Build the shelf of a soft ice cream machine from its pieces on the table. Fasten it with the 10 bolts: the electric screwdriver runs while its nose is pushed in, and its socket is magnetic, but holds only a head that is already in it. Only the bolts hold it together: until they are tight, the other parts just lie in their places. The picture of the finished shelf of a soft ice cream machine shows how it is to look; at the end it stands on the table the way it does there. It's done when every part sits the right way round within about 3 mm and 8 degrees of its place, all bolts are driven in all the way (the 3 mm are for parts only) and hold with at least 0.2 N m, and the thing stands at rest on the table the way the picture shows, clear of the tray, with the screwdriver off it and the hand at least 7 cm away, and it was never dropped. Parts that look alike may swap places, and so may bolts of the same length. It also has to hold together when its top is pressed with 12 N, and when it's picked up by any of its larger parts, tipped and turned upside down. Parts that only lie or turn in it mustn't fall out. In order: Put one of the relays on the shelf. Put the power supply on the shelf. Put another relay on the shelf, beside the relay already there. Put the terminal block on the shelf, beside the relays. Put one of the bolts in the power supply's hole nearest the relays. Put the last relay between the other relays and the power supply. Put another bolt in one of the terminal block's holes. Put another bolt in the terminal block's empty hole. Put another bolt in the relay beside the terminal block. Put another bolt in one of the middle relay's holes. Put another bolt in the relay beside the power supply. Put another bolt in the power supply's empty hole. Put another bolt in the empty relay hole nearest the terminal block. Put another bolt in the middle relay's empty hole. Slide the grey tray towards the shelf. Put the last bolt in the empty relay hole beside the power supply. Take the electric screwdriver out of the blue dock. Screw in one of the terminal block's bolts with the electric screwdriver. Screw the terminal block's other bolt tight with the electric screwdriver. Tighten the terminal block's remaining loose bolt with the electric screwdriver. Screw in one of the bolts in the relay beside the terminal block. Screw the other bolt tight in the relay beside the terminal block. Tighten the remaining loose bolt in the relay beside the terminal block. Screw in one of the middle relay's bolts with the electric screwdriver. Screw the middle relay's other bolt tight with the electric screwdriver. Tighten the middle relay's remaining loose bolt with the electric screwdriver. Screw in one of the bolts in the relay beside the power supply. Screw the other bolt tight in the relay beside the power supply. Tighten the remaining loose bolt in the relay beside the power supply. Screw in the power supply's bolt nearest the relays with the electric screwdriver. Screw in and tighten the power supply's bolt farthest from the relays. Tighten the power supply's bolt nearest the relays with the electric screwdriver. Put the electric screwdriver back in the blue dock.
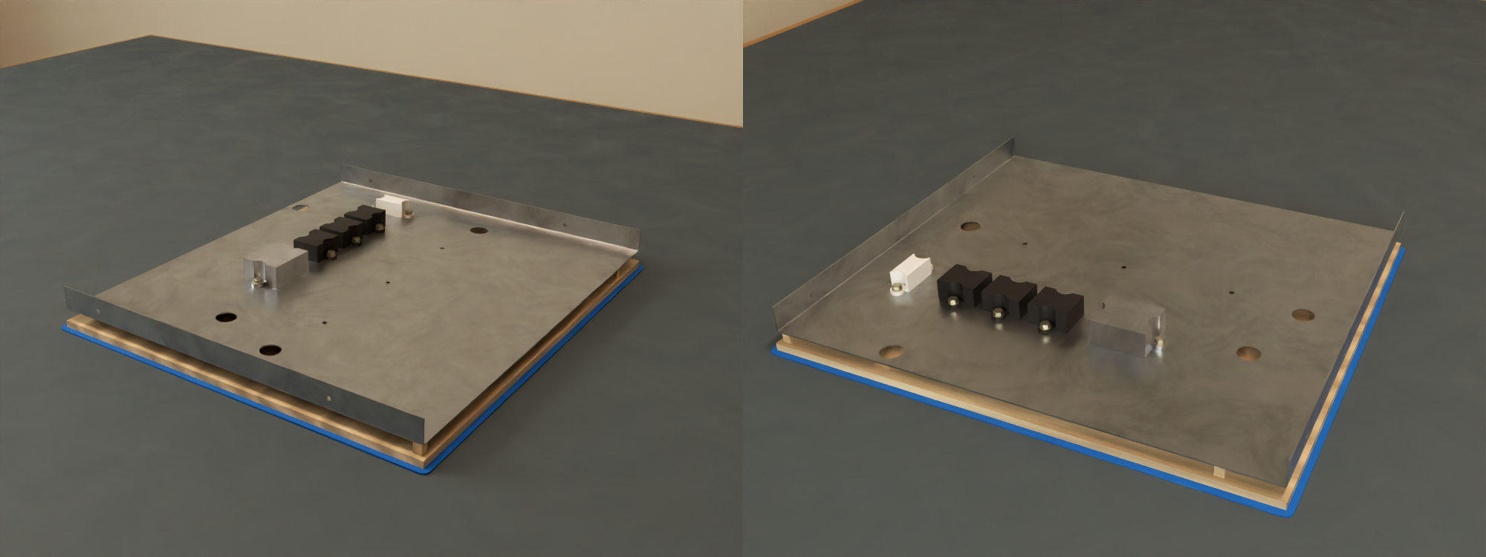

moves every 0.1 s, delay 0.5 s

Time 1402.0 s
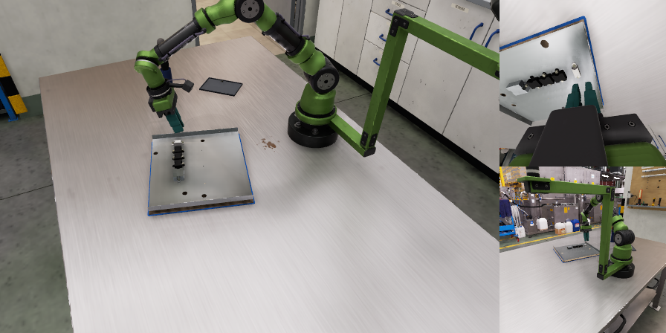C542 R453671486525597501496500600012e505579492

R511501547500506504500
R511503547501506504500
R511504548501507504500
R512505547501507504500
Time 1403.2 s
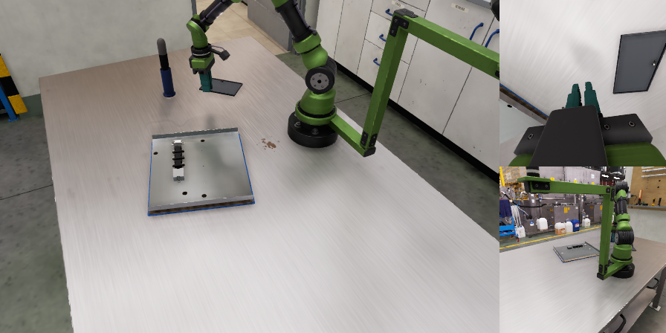C542 R470673548506600498525500597012e519569514

R501515503
R500511500
R500507499
hold
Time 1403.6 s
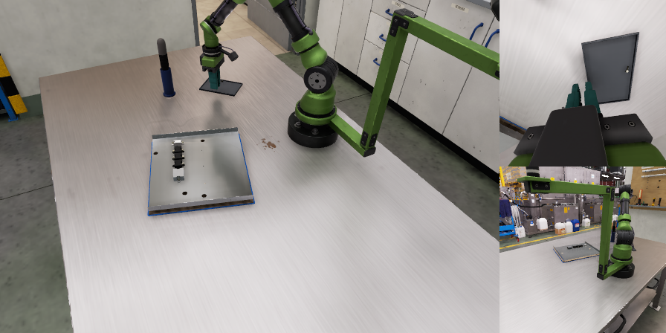C542 R475680563501600499532500595012e517572523

hold
hold
hold
hold
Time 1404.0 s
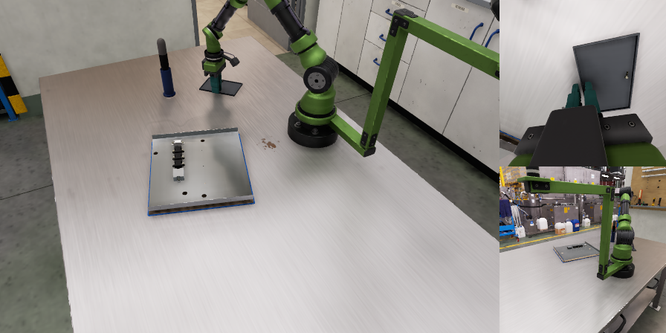C542 R475686565501600500533500594012e515575526

R500500500500500501488
hold
R500500500500500500500
hold
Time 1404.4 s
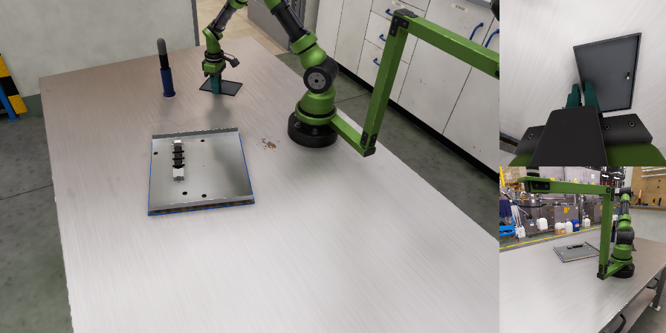C542 R475687565501600500533500594012e515575526

hold
hold
hold
hold
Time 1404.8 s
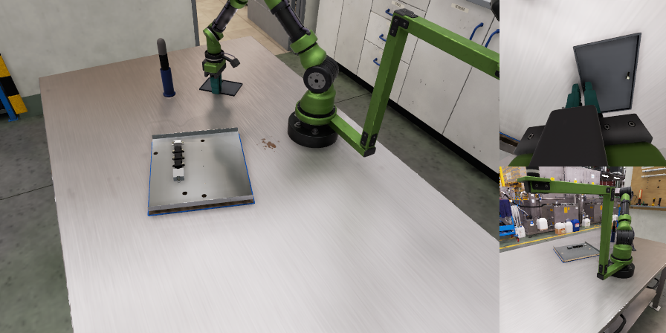C542 R475687565500600500533500594012e515575526

hold
R500500500
hold
hold
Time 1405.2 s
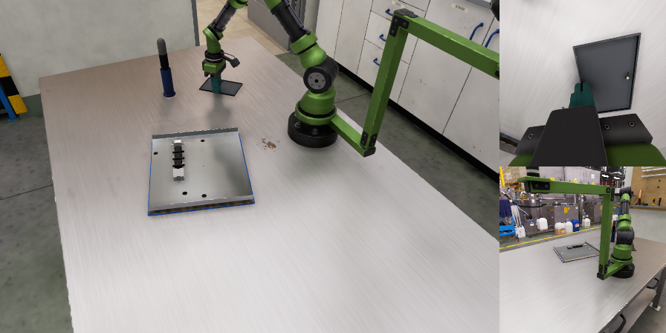C542 R475686565500600500533500594003e515575526

R499500497
R497500492
R495501484
R492501477
